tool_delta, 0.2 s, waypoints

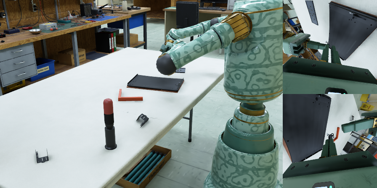R 116 514 1705, -37 64 -67, 21 -65 -73, 1. L 145 504 1642, -22 64 73, -38 64 -67, 9. Base. Camera 648, -1 38 92, 100 2 0

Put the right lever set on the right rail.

R501500500500500500499 L500499499499500499501 B500500500
